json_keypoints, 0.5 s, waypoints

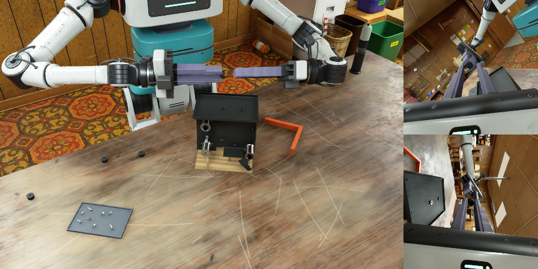R 442 -1 299, 34 94 -2, 13 -3 99, 17. L 458 55 299, -34 -94 0, -78 29 -55, 32. Base. Camera 1245 -359 798, -73 28 -63, 37 93 -1
{"right": {"points": [401.1, -113.8, 301.4, 439.4, -0.4, 280.9, 444.3, -1.5, 317.9]}, "left": {"points": [498.5, 168.1, 299.5, 437.2, 62.7, 284.5, 478.1, 47.8, 313.6]}, "base": [0.0, 0.0, 0.000]}

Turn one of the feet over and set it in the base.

{"right": {"points": [404.0, -127.9, 321.8, 440.2, -21.7, 278.1, 444.6, -17.3, 297.2]}, "left": {"points": [489.8, 250.0, 284.9, 428.4, 144.7, 269.9, 469.3, 129.7, 299.0]}, "base": [-0.2, 0.0, 0.000]}
